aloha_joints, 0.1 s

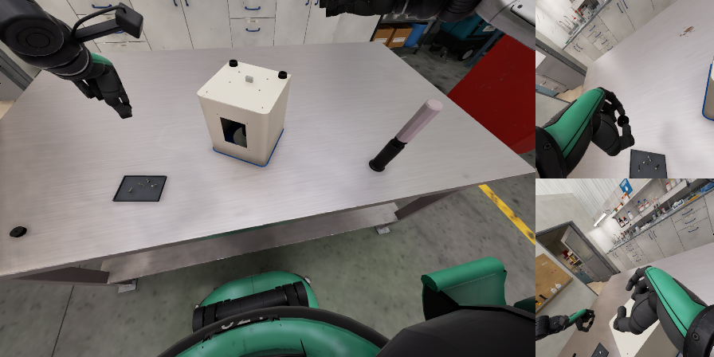R joints 98 78 -75 105 145 -32 25, 563 -184 361, 0 97 -26, 100 2 8, 20, tips 17 22 107, 17 71 108, 7 44 74, -10 40 66, -21 39 59. L joints 96 55 -75 114 55 -90 71, 560 197 177, 0 0 -100, -96 -28 0, 10, tips 17 -29 107, 18 -63 108, 6 -45 65, -10 -42 58, -22 -41 53. Torso joints 174. Base. Camera 168 -18 442, 51 -15 -85, -22 -98 5
[1.674, 0.952, -1.305, 1.987, 0.960, -1.566, 1.246, 0.10, 0.017, -0.029, 0.107, 0.018, -0.063, 0.108, 0.006, -0.045, 0.065, -0.010, -0.042, 0.058, -0.022, -0.041, 0.053, 1.718, 1.359, -1.314, 1.835, 2.532, -0.556, 0.428, 0.21, 0.017, 0.022, 0.107, 0.017, 0.071, 0.108, 0.007, 0.044, 0.074, -0.010, 0.040, 0.066, -0.021, 0.039, 0.059, 0.174, 0.000, 0.000, 0.000]

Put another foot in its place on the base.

[1.704, 0.834, -1.291, 1.931, 0.997, -1.543, 1.154, 0.00, 0.017, -0.032, 0.105, 0.019, -0.058, 0.106, 0.006, -0.045, 0.065, -0.010, -0.042, 0.058, -0.021, -0.041, 0.053, 1.721, 1.359, -1.314, 1.835, 2.531, -0.558, 0.431, 0.21, 0.017, 0.022, 0.107, 0.017, 0.071, 0.108, 0.007, 0.044, 0.074, -0.010, 0.040, 0.066, -0.021, 0.039, 0.059, 0.173, 0.000, 0.000, 0.000]
